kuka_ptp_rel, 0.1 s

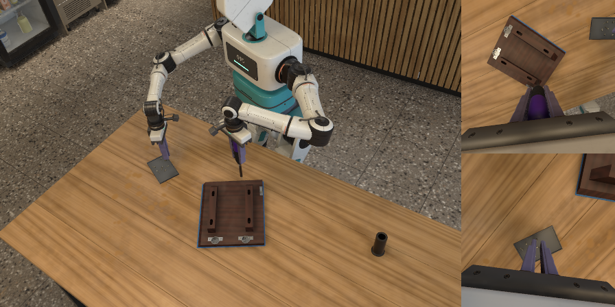R joints 74 19 -79 74 -105 86 -88, 544 -76 77, 3 9 -100, 63 77 9, 11. L joints 96 62 -82 119 -80 100 -120, 383 266 231, -1 -1 -100, 4 -100 1, 31. Torso joints 350. Base. Camera 974 1223 1479, -34 -59 -74, -80 59 -10

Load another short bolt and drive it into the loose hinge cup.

R: PTP_REL {A1 0.01, A2 -1.95, A3 -1.07, A4 -3.99, A5 -0.07, A6 -0.13, A7 -6.15}
L: PTP_REL {A1 -1.24, A2 1.70, A3 -0.42, A4 0.06, A5 -1.28, A6 -0.99, A7 -1.87}
L: GRIP(23.6)
